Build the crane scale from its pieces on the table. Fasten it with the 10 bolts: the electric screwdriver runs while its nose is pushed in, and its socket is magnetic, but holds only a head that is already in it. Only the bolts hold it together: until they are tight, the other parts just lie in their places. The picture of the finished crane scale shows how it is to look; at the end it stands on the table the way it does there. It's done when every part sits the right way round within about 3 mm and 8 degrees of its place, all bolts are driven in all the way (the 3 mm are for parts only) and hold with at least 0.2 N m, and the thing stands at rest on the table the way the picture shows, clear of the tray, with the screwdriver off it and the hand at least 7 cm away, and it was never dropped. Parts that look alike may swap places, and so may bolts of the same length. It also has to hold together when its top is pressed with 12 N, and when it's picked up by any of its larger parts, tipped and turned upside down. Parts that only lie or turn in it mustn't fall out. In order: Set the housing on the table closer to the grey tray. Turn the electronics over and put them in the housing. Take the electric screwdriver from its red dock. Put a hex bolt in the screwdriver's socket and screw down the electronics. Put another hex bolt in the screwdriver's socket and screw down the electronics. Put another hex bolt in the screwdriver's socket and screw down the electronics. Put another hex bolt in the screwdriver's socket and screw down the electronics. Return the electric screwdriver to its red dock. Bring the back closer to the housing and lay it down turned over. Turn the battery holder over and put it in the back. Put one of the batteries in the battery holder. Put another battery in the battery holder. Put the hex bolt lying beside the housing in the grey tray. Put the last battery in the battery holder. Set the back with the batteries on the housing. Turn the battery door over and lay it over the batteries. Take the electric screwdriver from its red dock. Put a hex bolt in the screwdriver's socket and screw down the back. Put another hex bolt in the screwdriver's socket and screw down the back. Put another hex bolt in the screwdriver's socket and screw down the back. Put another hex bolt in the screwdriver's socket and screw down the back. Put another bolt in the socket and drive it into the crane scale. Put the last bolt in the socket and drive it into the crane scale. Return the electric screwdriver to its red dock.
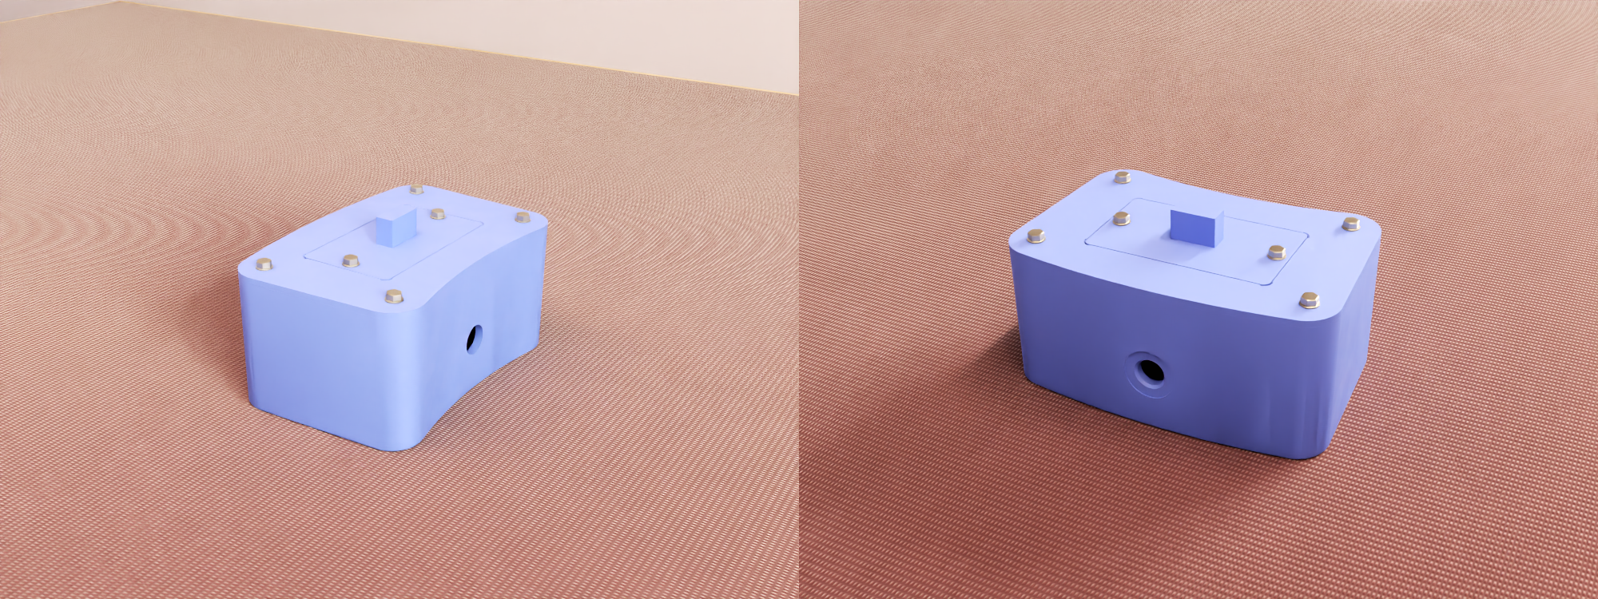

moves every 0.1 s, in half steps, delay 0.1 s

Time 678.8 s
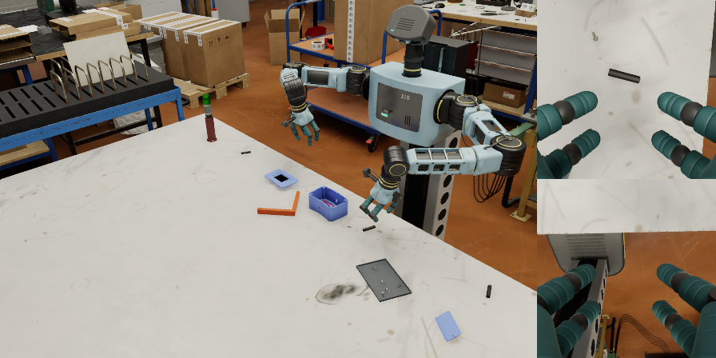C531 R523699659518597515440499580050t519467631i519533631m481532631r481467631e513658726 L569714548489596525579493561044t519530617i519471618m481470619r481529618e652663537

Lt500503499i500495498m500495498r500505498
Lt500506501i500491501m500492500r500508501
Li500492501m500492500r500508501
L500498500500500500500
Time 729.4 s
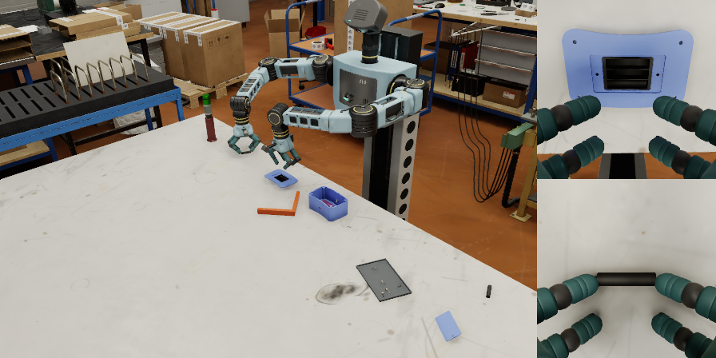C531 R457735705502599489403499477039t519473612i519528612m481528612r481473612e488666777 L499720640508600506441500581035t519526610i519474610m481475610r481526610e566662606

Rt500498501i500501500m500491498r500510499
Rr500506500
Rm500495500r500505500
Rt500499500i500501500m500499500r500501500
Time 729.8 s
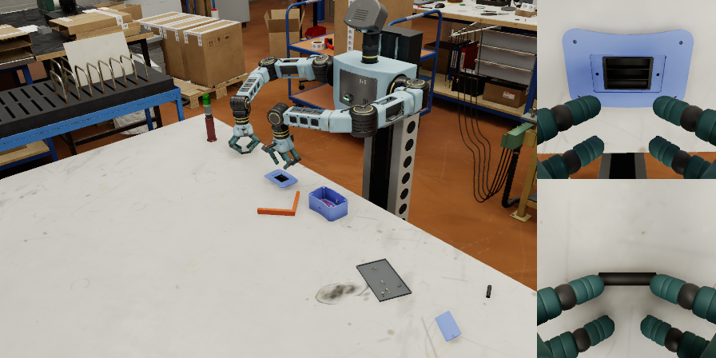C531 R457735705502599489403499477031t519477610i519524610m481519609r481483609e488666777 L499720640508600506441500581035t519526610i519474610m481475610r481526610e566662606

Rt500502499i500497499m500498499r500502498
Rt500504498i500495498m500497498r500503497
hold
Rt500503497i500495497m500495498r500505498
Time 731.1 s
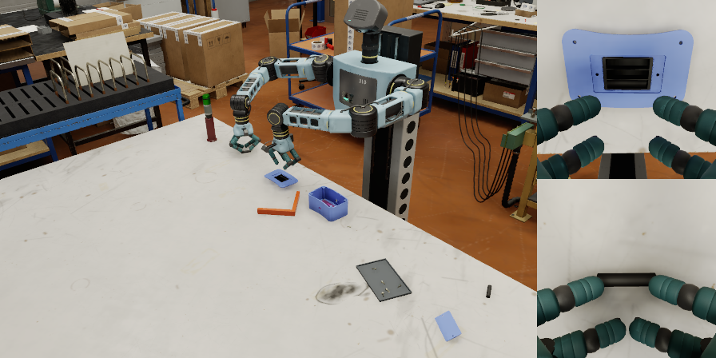C531 R457734705502599489403499477030t519477609i519523609m481510607r481492606e489666777 L499720640508600506441500581035t519526610i519474610m481475610r481526610e566662606

R502480500
R502484500
hold
hold
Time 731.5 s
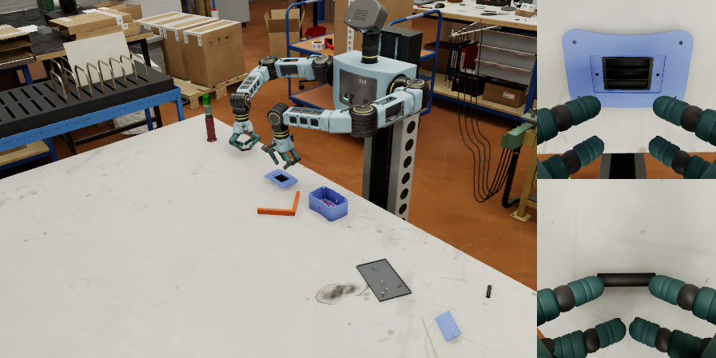C531 R457731705502599489403499477030t519477609i519523609m481510607r481492606e489665777 L499720640508600506441500581035t519526610i519474610m481475610r481526610e566662606

hold
Rt500503499
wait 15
Ri500495497
hold
hold
hold
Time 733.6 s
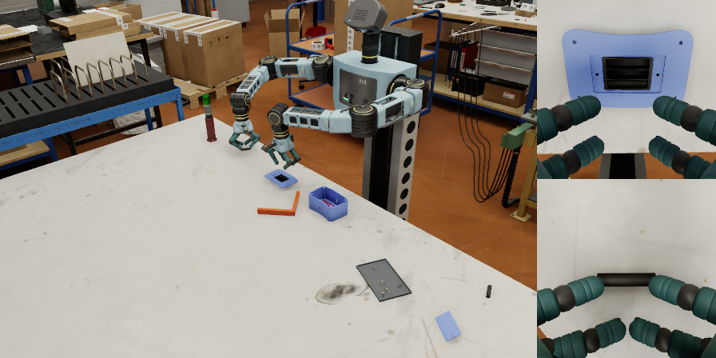C531 R457731705502599489403499477030t519477609i519523609m481510607r481492606e489665778 L499720640508600506441500581035t519526610i519474610m481475610r481526610e566662606

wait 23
L504498499
R502486498 L514492491500502500500
R500470498 L529482477500504502500
R501448496 L549470459500508502500
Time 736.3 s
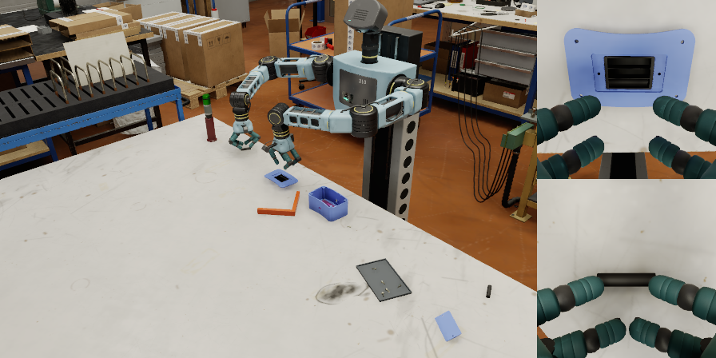C531 R457730705502599489403499477030t519477609i519523609m481510607r481492606e489665778 L500719639508600506441500581035t519526610i519474610m481475610r481526610e566661606

R503432494500502500500 L566462442499512504500
R516432481502512498500 L577460429498516502500
R530442459504524499500 L582458422498516502500
R550464432507536497500 L587456419498516502500
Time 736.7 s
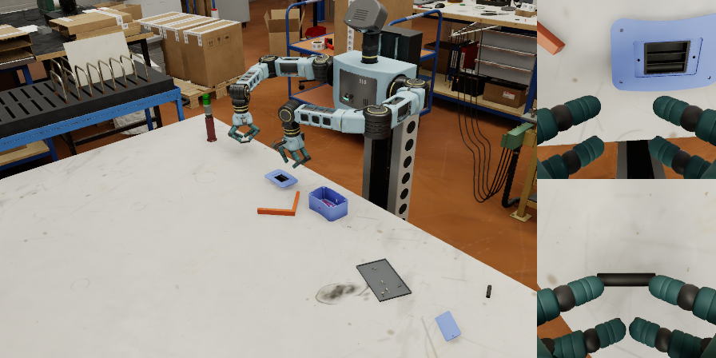C531 R458720704501599489402499480030t519477609i519523609m481510607r481492606e488664777 L510714630506600505447499585035t519526610i519474610m481475610r481526610e575659597

R562484410507546495500i500495498 L593454418498516502500
R573496398509552496500 L598452417498516502500
R575502394509556496500 L598452417498516502500
R576502392509556496500e472508395 L596450417498516502500
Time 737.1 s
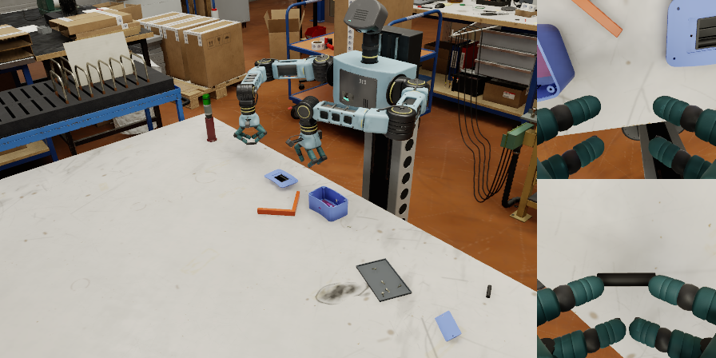C531 R467718690502600493400502505030t519477609i519523609m481510607r481492606e484665768 L524706617504600503455499589035t519526610i519474610m481475610r481526610e591656587

R574504394507556495500 L594450416498516502500
R570504393507556495500 L591450418498516502500
R569506395509558498500 L591450422498516502500
R569504395509558498500 L580456434498514500500
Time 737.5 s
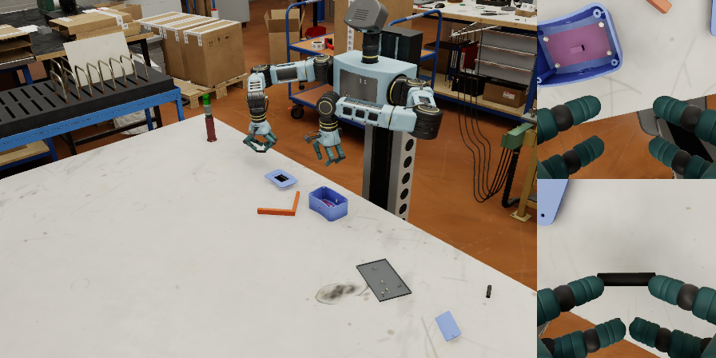C531 R479718672503600498407503536030t519477609i519523609m481510607r481492606e480666750 L538698604502600501463499593035t519526610i519474610m481475610r481526610e609654581

R572504394508558500500 L566464445498512500500
R574506392508556500500 L544476464
R574508392508556500500
R568514401508552502500
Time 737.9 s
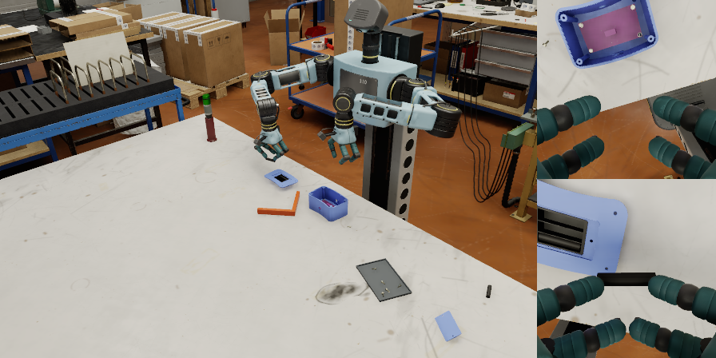C531 R489719657504600502421502561030t519477609i519523609m481510607r481492606e480668731 L548693596501600500468500595035t519526610i519474610m481475610r481526610e622653581

R559522416506546501500
R542532443502532500500
R522538470
R508532489
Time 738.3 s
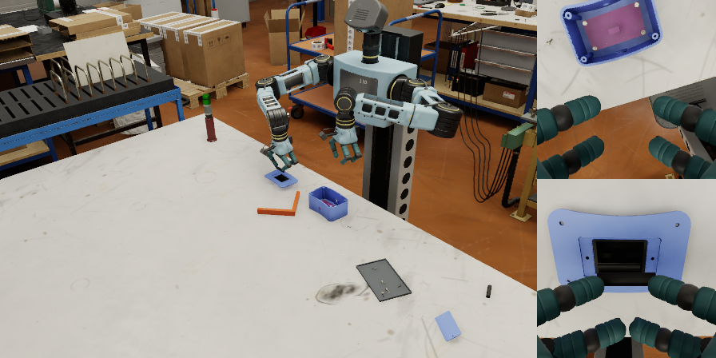C531 R500723641505600506440498580030t519477609i519523609m481510607r481492606e486669714 L549693595502600500469500595035t519526610i519474610m481475610r481526610e622653581

hold
R500508502
hold
hold
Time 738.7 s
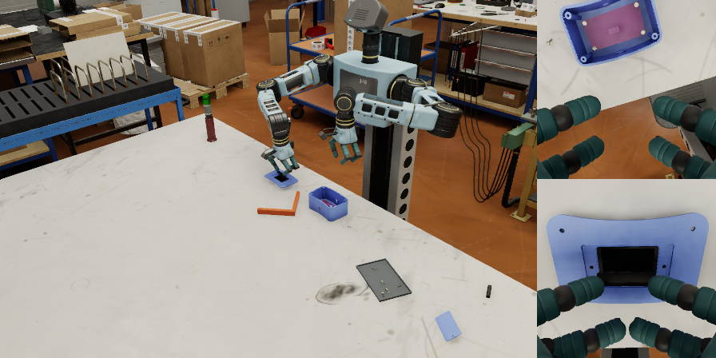C531 R500726640505600505442499581030t519477609i519523609m481510607r481492606e487671713 L549693595502600500469500595035t519526610i519474610m481475610r481526610e622653581

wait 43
R500504502
R498512502
R498516502498500502500
R500516502
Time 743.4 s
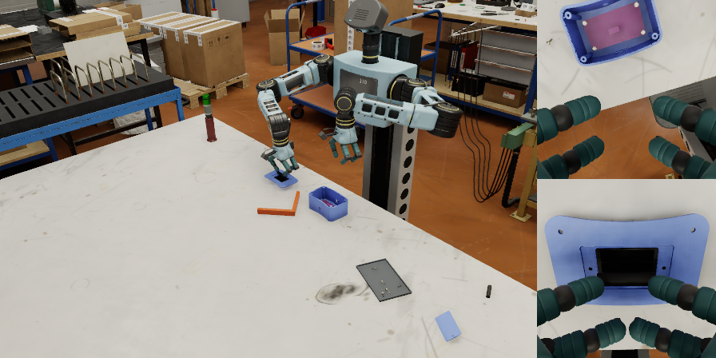C531 R500727640505600505442499581030t519477609i519523609m481510607r481492606e487672713 L549693595502600500469500595035t519526610i519474610m481475610r481526610e622653581

hold
R502506502
hold
hold
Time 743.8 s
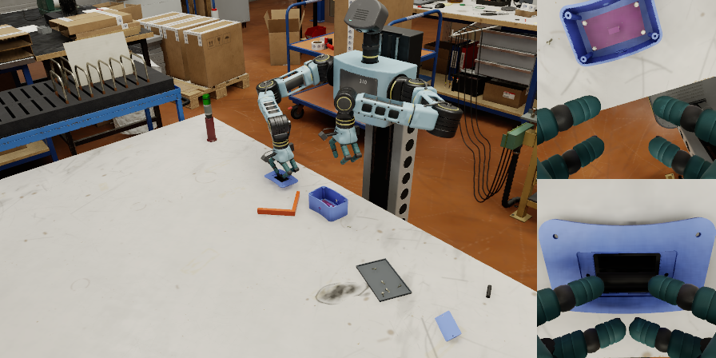C531 R500729640505600504442499581030t519477609i519523609m481510607r481492606e487672713 L549693595502600500469500595035t519526610i519474610m481475610r481526610e622653581

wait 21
R500500502
R500502502
R502504502
R502504502
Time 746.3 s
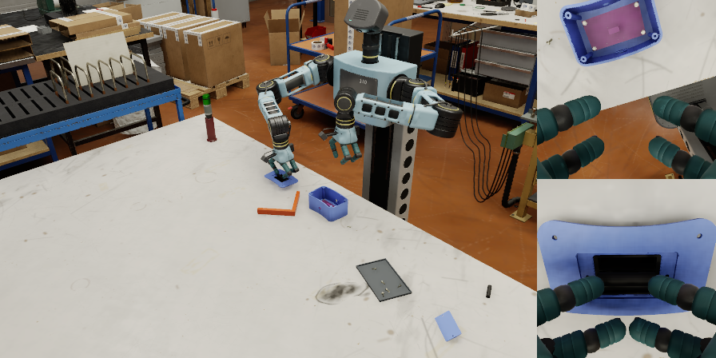C531 R500730640505600504442499581030t519477609i519523609m481510607r481492606e487673713 L549693595502600500469500595035t519526610i519474610m481475610r481526610e622653581

hold
R500502502
R499502504
hold
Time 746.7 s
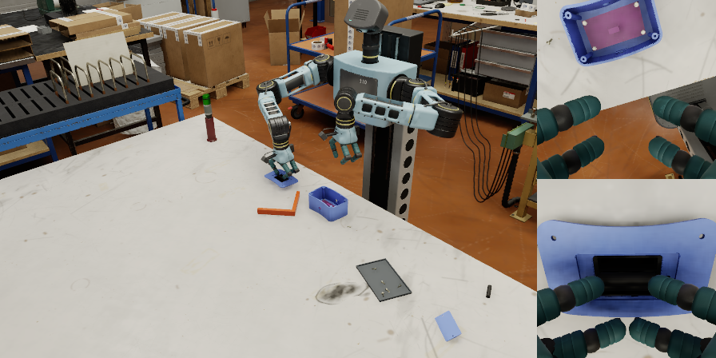C531 R500730640504600504442499581030t519477609i519523609m481510607r481492606e487673713 L549693595502600500469500595035t519526610i519474610m481475610r481526610e622653581

R500498502
R500496502
hold
hold
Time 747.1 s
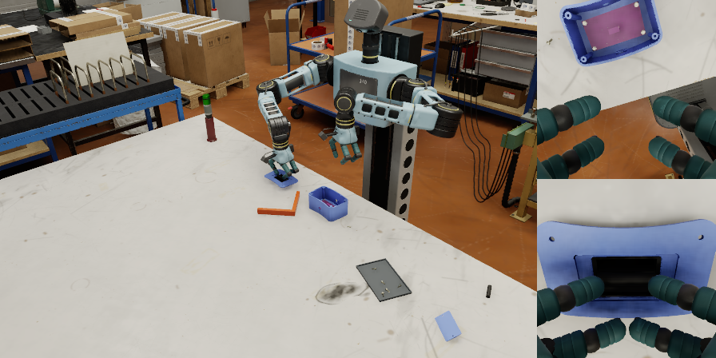C531 R500730640505600504442499581030t519477609i519523609m481510607r481492606e487673713 L549693595502600500469500595035t519526610i519474610m481475610r481526610e622653581

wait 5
R502500502
hold
R502502502
hold
R499500504
R499500504
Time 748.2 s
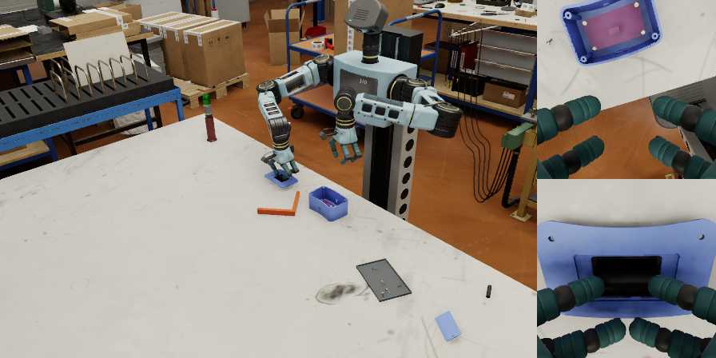C531 R500731640504600504442499581030t519477609i519523609m481510607r481492606e487673713 L549693595502600500469500595035t519526610i519474610m481475610r481526610e622653581

R499500506
R499500506
R499500504
R500502502
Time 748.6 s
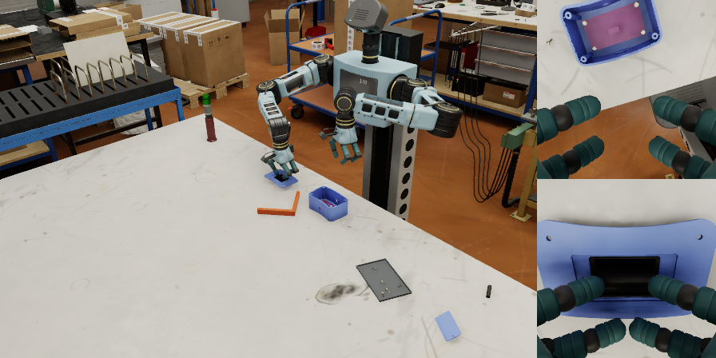C531 R499731641504600504442499581030t519477609i519523609m481510607r481492606e487673714 L549693595502600500469500595035t519526610i519474610m481475610r481526610e622653581

hold
hold
hold
hold
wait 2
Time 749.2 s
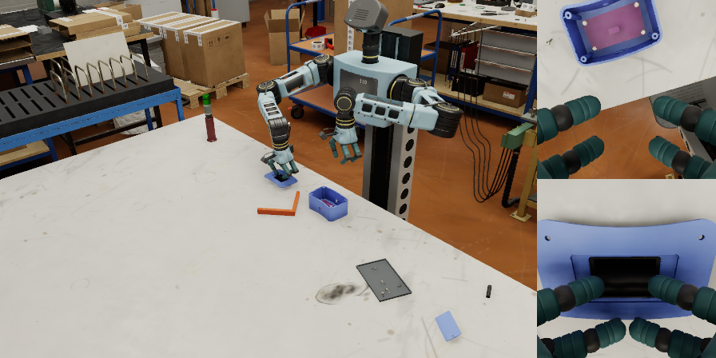C531 R499731641504600504442499581030t519477609i519523609m481510607r481492606e487673714 L549693595502600500469500595035t519526610i519474610m481475610r481526610e622653581

hold
hold
hold
R500500502
R502502502
R502504502
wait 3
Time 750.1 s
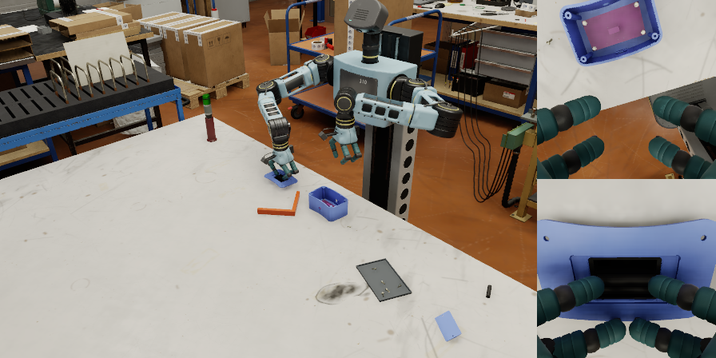C531 R499732641504600504442499581030t519477609i519523609m481510607r481492606e487673714 L549693595502600500469500595035t519526610i519474610m481475610r481526610e622653581

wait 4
Rt500501499i500498499
Rt500499500i500501500
Rt500498500i500502500m500503500r500497500
Rt500497502i500503501m500505500r500495500
Rt500497502i500504502m500514502r500485502
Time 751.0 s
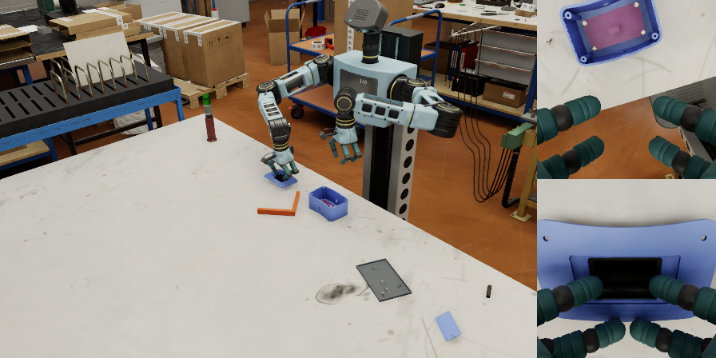C531 R499732641504600504442499581032t519476609i519524609m481511607r481491606e487673714 L549693595502600500469500595035t519526610i519474610m481475610r481526610e622653581

Rt500499501i500502501m500513503r500486503
Rm500511502r500488503
hold
Rm500503501
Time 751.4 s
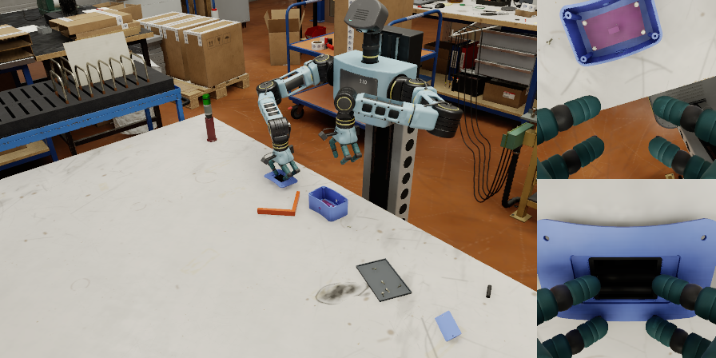C531 R499732641504600504442499581035t519474610i519526610m481524609r481476609e487673714 L549693595502600500469500595035t519526610i519474610m481475610r481526610e622653581

hold
R500492502
R500480502
R494464499
R489450494
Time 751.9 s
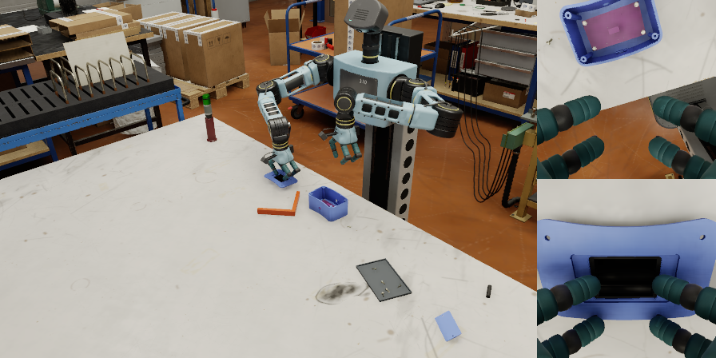C531 R499731641504600504442499581036t519474610i519526610m481526610r481475610e487673714 L549693595502600500469500595035t519526610i519474610m481475610r481526610e622653581

R484444489
R482444486
R486456487
hold
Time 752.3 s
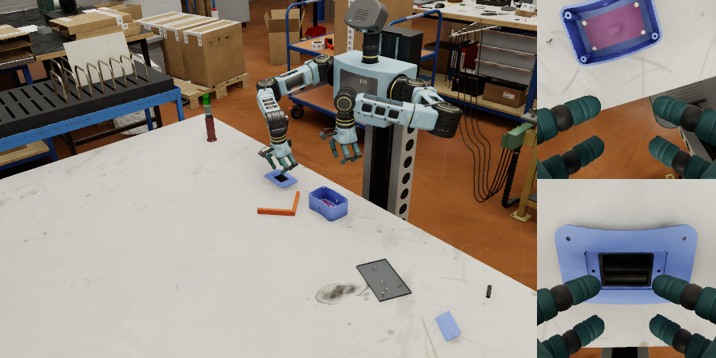C531 R497723639505600504442499581036t519474610i519526610m481526610r481475610e487669712 L549693595502600500469500595035t519526610i519474610m481475610r481526610e622653581

hold
R500496502
hold
hold
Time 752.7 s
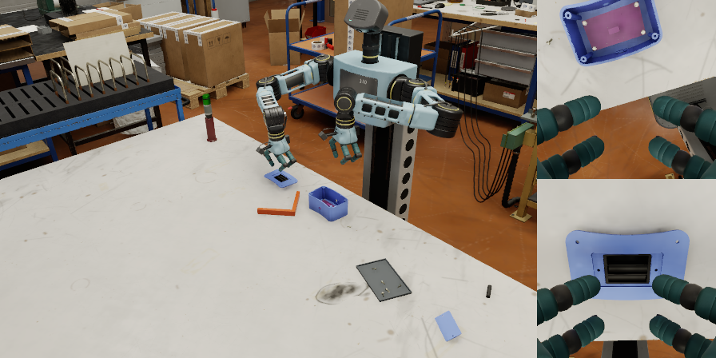C531 R496720638504600504442499581036t519474610i519526610m481526610r481475610e487668711 L549693595502600500469500595035t519526610i519474610m481475610r481526610e622653581

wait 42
R502494502
R502476502
R501454504
R501424504
R503406505
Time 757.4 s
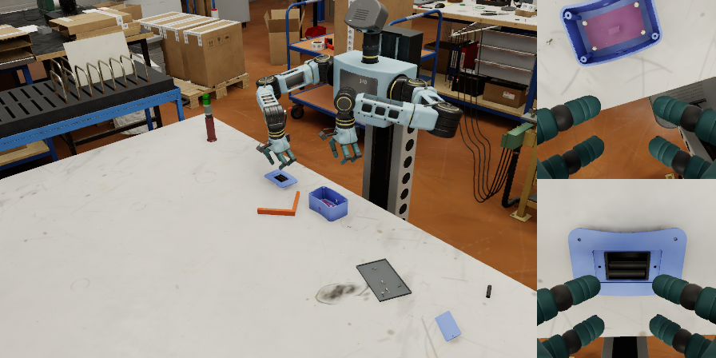C531 R496717638505600504442499581036t519474610i519526610m481526610r481475610e487667711 L549693595502600500469500595035t519526610i519474610m481475610r481526610e622653581

R503406507
R503420505
R503450505
R502474502
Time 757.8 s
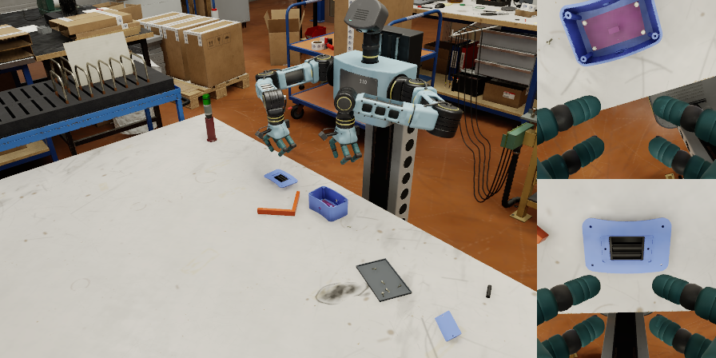C531 R496703638504600504442499581036t519474610i519526610m481526610r481475610e486660711 L549693595502600500469500595035t519526610i519474610m481475610r481526610e622653581

hold
hold
hold
hold
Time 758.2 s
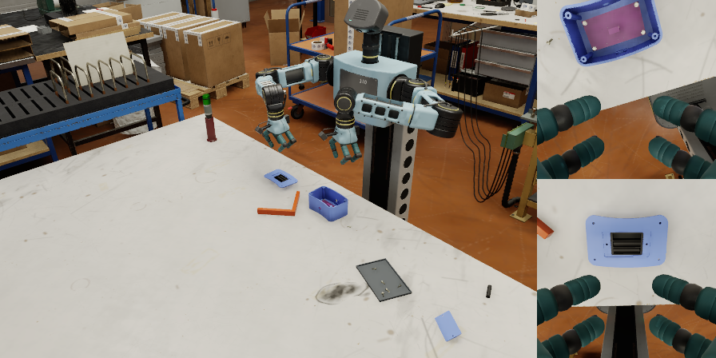C531 R497700638504600504442499581036t519474610i519526610m481526610r481475610e487659711 L549693595502600500469500595035t519526610i519474610m481475610r481526610e622653581

hold
B501502500
B503509500
B506519500
B509530500
B512539501
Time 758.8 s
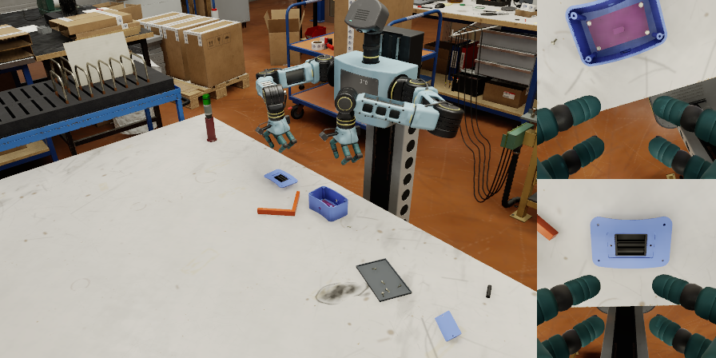C531 R497700636505600504442500581036t519474610i519526610m481526610r481475610e488659707 L550692592502600500469501595035t519526610i519474610m481475610r481526610e624653577

B514547501
B516554500
B518559500
B519563501
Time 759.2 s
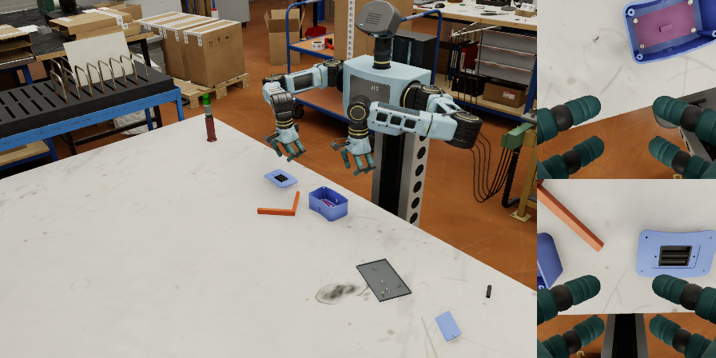C531 R505700616505600504441499581036t519474610i519526610m481526610r481475610e495659688 L557693572502600500469500595035t519526610i519474610m481475610r481526610e631653558

B519565501
B519565500
B519562500
B518559501
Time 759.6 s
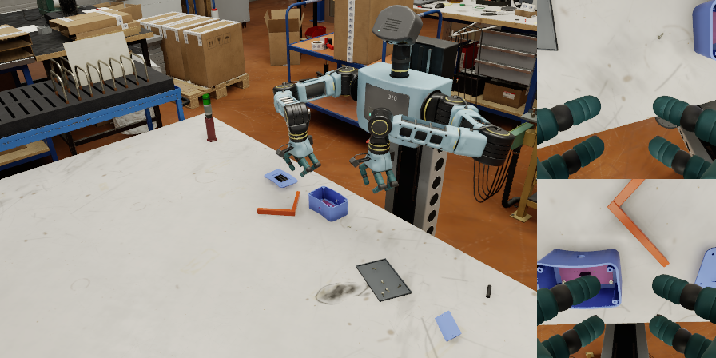C531 R516700589504600504441499581036t519474610i519526610m481526610r481475610e505659661 L568693545502600500468500595035t519526610i519474610m481475610r481526610e642653532

B516554501
B514548500
R501498506 B512539500
B509530501
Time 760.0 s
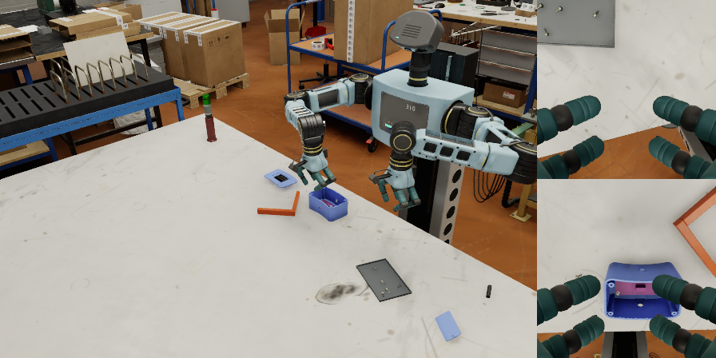C531 R524700568504600504441499581036t519474610i519526610m481526610r481475610e514659639 L576693525502600501468500595035t519526610i519474610m481475610r481526610e650653509

B506520501
B503510500
hold
hold
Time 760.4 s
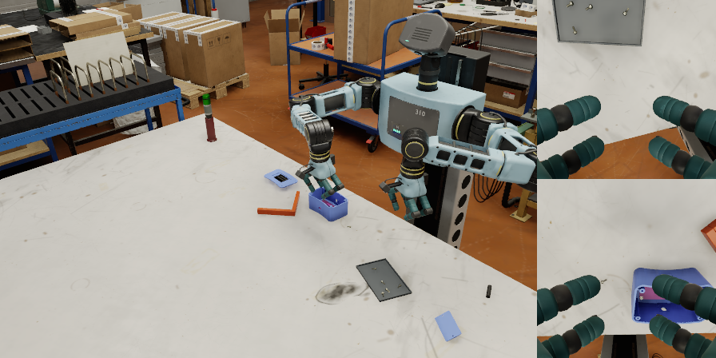C531 R528700557504600504441499581036t519474610i519526610m481526610r481475610e517659630 L581693513502600501468500595035t519526610i519474610m481475610r481526610e654653500

hold
hold
hold
hold
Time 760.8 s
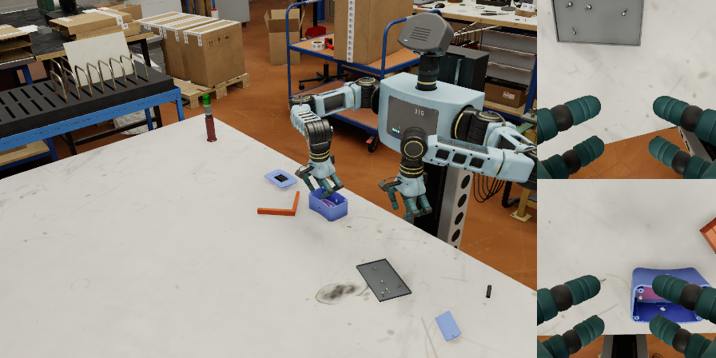C531 R528700558505600504441499581036t519474610i519526610m481526610r481475610e518659629 L580693514502600500468500595035t519526610i519474610m481475610r481526610e654653500

hold
hold
hold
hold
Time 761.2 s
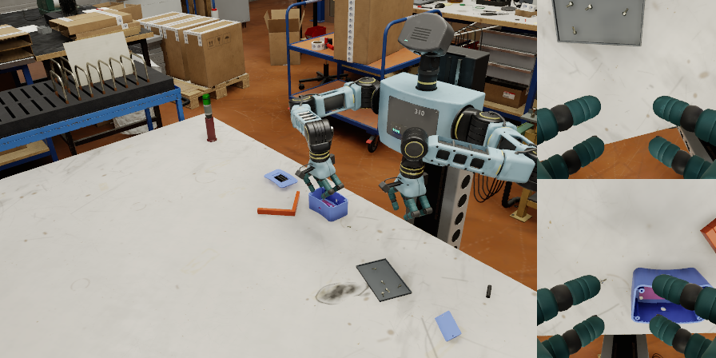C531 R528700557504600504441499581036t519474610i519526610m481526610r481475610e518659629 L580693514502600500468500595035t519526610i519474610m481475610r481526610e654653500

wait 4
R498498512500498500500 L496502509500504500500t500491499i500510499m500510499r500490499
R490494533498494502500 L489510524500512502500t500489499i500511499m500511499r500489499
R478490559498488502500e475486556 L477520544500522502500t500491499m500506499r500493499
R469488588497482504500 L463534566499532504500t500495499i500505499m500505499r500495499e455510499
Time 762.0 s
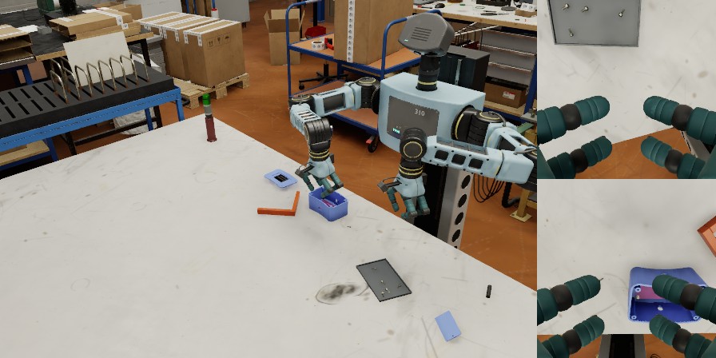C531 R527699559504600504440499580036t519474610i519526610m481526610r481475610e517659631 L579694515501600500471500596019t519517610i519482609m481483609r481518609e653653500

R461486608497478504500e465484605 L452544580501542504500t500498499i500502499m500503499r500497499
R456488622497474504500 L446554587501548506500t500497498i500504498m500505498r500495498
R454484623497472504500 L446554589501550506500i500504498m500504498r500495498
R452484621498472502500 L445554593501550506500t500500501i500500501m500500501r500500501
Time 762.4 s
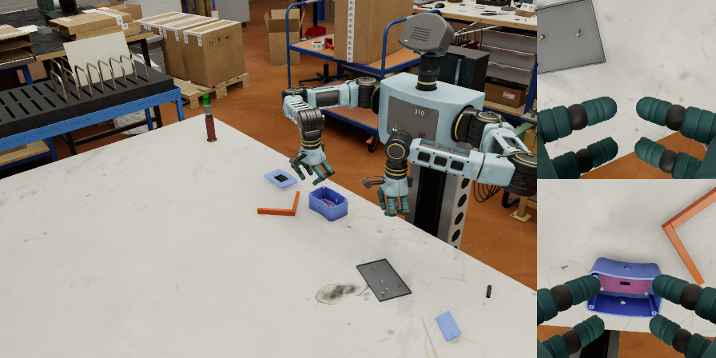C531 R521697576501600502430500572036t519474610i519526610m481526610r481475610e511657646 L572701527500600500494500600011t519514608i519486608m481487608r481513608e645655500

R452484619498472502500 L447554594501550506500
R452484619497474504500 L447554594503550507500t500501501
R456484612497476504500 L448556592503550507500
R463482597499480504500 L448556592502550509500
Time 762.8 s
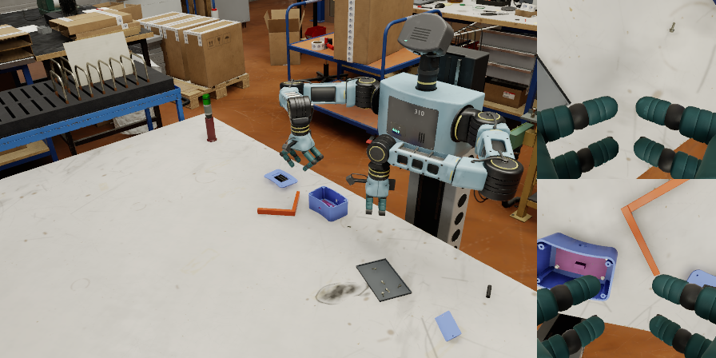C531 R513695595499600499420500560036t519474610i519526610m481526610r481475610e510657666 L563710542497600501522500598012t519514609i519486609m481486609r481514609e633659502

R474486572500484502500 L449552584500546508500e427520531
R486490542 L458544569501540506500
L470532549501530504500
L484518528
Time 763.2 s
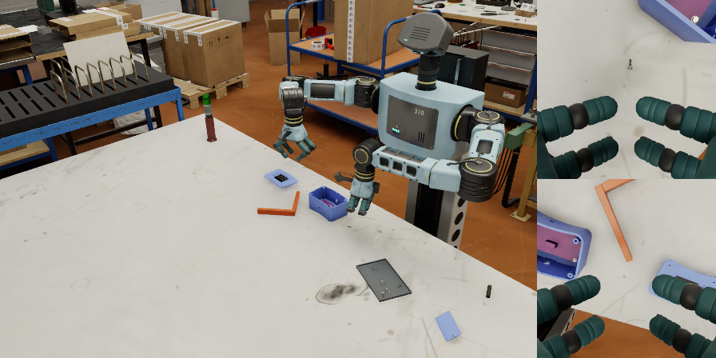C531 R508693606498600498416500554036t519474610i519526610m481526610r481475610e512657679 L555718555495600502545500589012t519514609i519486609m481486609r481514609e621662507

R502498500 L493508513
hold
hold
L502498500500500502500
hold
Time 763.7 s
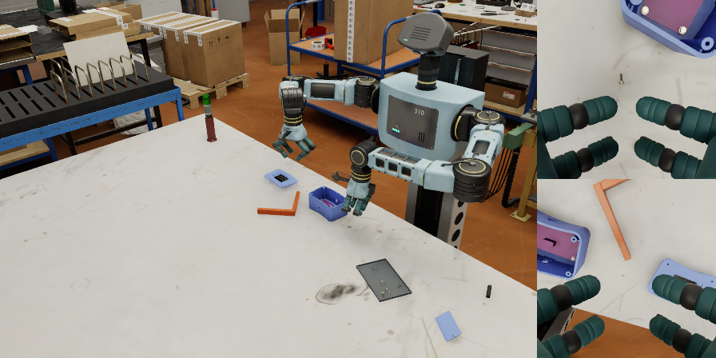C531 R508693606498600498415500553036t519474610i519526610m481526610r481475610e512657680 L553720558494600503550500587012t519514609i519486609m481486609r481514609e618664509

hold
hold
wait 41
L500504500500500498500i500501500
L498516498497500495500
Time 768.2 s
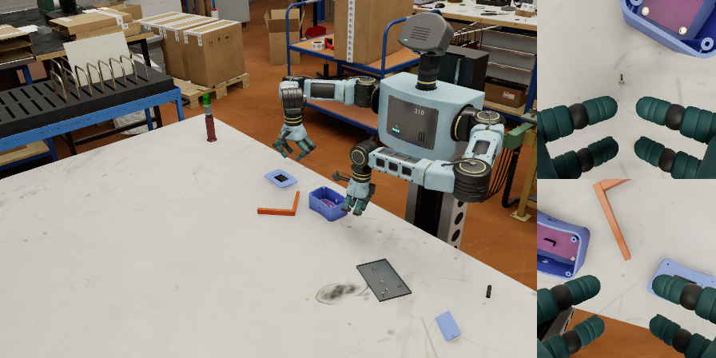C531 R508693606498600498415500553036t519474610i519526610m481526610r481475610e512657680 L553720558494600503550500587012t519514609i519486609m481486609r481514609e618663508

L496530497496500491500t500499499i500502499m500502499r500498499
L496544497494500489500t500497499i500504498m500504498r500496498
L496548497492500488500
L498548498492500490500t500500501i500500501m500500501r500500501
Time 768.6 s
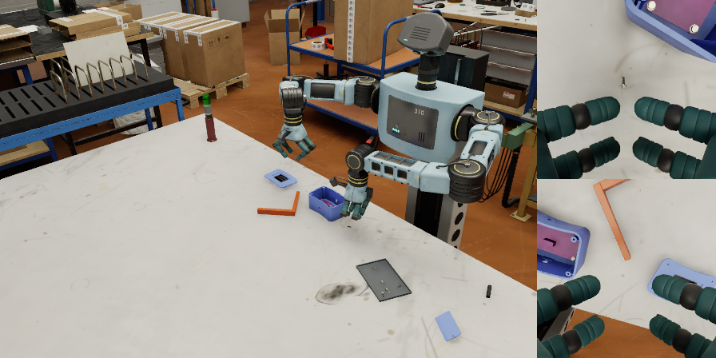C531 R508693606498600498415499553036t519474610i519526610m481526610r481475610e512657680 L553725557499600501550500587008t519512608i519488608m481488608r481512608e616665510

L498542498493500493500t500501501r500501501
L500536500497500495500
L500528500
Li500499500
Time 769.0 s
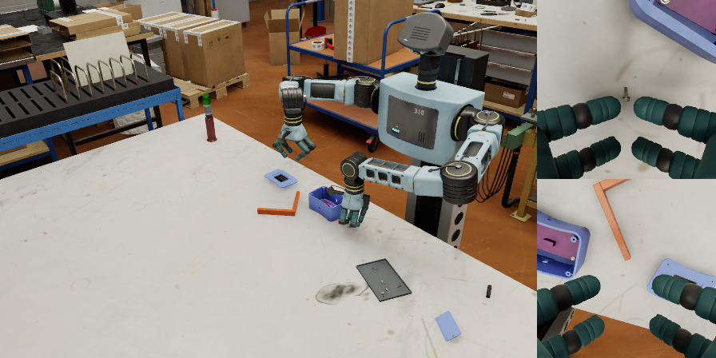C531 R508693606498600498415500553036t519474610i519526610m481526610r481475610e512657680 L552732557504600498550500587008t519513609i519488609m481488609r481512609e613667512

L502508500
hold
hold
hold
hold
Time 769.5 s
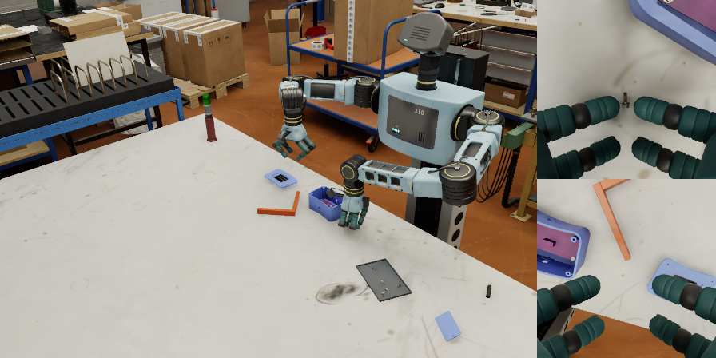C531 R508693606498600498415500553036t519474610i519526610m481526610r481475610e512657680 L552733557504600498550500587009t519513609i519487609m481488609r481512609e612668513

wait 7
L502504498
L500508498
L500512498
L500512498
L502512498
